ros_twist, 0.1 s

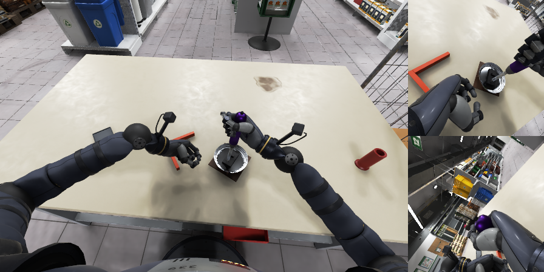R 463 -14 986, -7 98 17, 100 8 -6, 0, tips 34 60 105, 20 36 72, 5 35 71, -9 32 64, -22 31 61. L 400 38 839, -45 -73 -51, -84 13 53, 4, tips 18 -34 106, 18 -61 107, 7 -44 74, -10 -40 66, -22 -40 60. Base. Camera 125 5 1359, 60 4 -80, 7 -100 0

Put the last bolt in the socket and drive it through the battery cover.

right_twist: {linear: {x: -0.001, y: -0.002, z: 0.004}, angular: {x: 0.00, y: 0.00, z: 0.00}}
right_gripper: {position: 0.000}
right_thumb: {thumb_x: 0.000, thumb_y: 0.000, thumb_z: 0.000}
right_index: {index_x: 0.000, index_y: 0.000, index_z: 0.000}
right_middle: {middle_x: 0.000, middle_y: 0.000, middle_z: 0.000}
right_ring: {ring_x: 0.000, ring_y: 0.000, ring_z: 0.000}
right_little: {little_x: 0.000, little_y: 0.000, little_z: 0.000}
left_twist: {linear: {x: 0.000, y: 0.000, z: 0.000}, angular: {x: 0.00, y: 0.00, z: 0.00}}
left_gripper: {position: 0.003}
left_thumb: {thumb_x: 0.000, thumb_y: 0.000, thumb_z: 0.000}
left_index: {index_x: 0.000, index_y: 0.000, index_z: 0.000}
left_middle: {middle_x: 0.000, middle_y: 0.000, middle_z: 0.000}
left_ring: {ring_x: 0.000, ring_y: 0.000, ring_z: 0.000}
left_little: {little_x: 0.000, little_y: 0.000, little_z: 0.000}
cmd_vel: {linear: {x: 0.000, y: 0.000}, angular: {z: 0.00}}
